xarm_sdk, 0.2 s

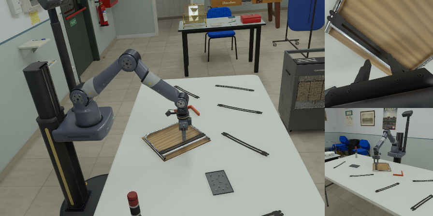R 615 -67 68, -1 -1 -100, -2 100 -1, 44. Base. Camera 701 -1396 986, -12 87 -48, 99 9 -10
arm.set_servo_cartesian([614.9, -66.8, 68.2, -179.3, -0.6, -178.8])
arm.set_gripper_position(343)
base.move(0.0, 0.0, 0.0)

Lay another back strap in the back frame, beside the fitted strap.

arm.set_servo_cartesian([652.0, -42.1, 69.0, -179.9, -0.2, -193.2])
